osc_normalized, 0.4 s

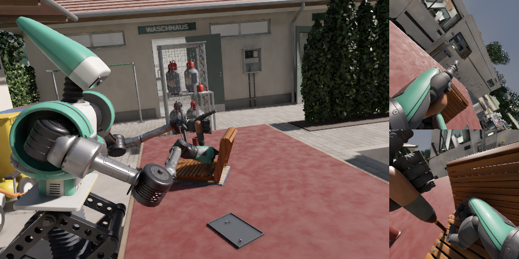R 545 242 72, 16 80 -57, 98 -19 0, 13, tips 17 27 106, 18 67 108, 7 43 75, -10 40 66, -22 39 59. L 563 217 229, 17 -99 3, -99 -17 2, 0, tips 65 -96 79, 23 -47 56, 5 -45 53, -12 -45 55, -29 -46 57. Base. Camera 361 -936 481, 11 97 -22, 99 -14 -9

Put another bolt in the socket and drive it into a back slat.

[0.000, 0.000, 0.000, 0.000, 0.000, 0.000, 0.74, 0.000, 0.000, 0.000, 0.000, 0.000, 0.000, 0.000, 0.000, 0.000, 0.000, 0.000, 0.000, 0.000, 0.000, 0.000, 0.000, 0.000, 0.000, 0.000, 0.000, 0.000, 1.00, 0.000, 0.000, 0.000, 0.000, 0.000, 0.000, 0.000, 0.000, 0.000, 0.000, 0.000, 0.000, 0.000, 0.000, 0.000, 0.000, 0.000, 0.000]
